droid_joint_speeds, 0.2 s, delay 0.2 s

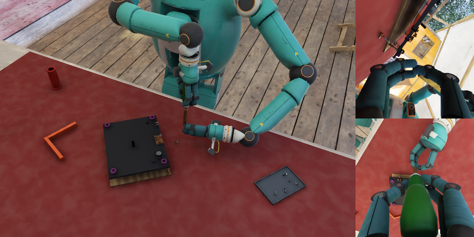R joints 104 3 -66 63 83 -97 31, 425 170 224, 4 -3 -100, 65 76 1, 18, tips 0 -17 145, 12 21 146, -12 14 146. L joints 29 59 -48 85 -6 52 -89, 433 167 93, 26 -97 0, 58 16 80, 0, tips 0 4 129, 12 -4 131, -12 -3 130. Torso joints 475. Base. Camera 1147 494 918, -64 -31 -70, -44 90 1

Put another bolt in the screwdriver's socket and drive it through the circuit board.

[0.00, 0.00, 0.00, 0.00, 0.00, 0.00, 0.00, 0.98, 0.000, 0.000, 0.000, 0.000, 0.000, 0.000, 0.000, 0.000, 0.000, 0.00, 0.00, 0.00, 0.00, 0.00, 0.00, 0.00, 1.00, 0.000, 0.000, 0.000, 0.000, 0.000, 0.000, 0.000, 0.000, 0.000, 0.000, 0.000, 0.000, 0.00]
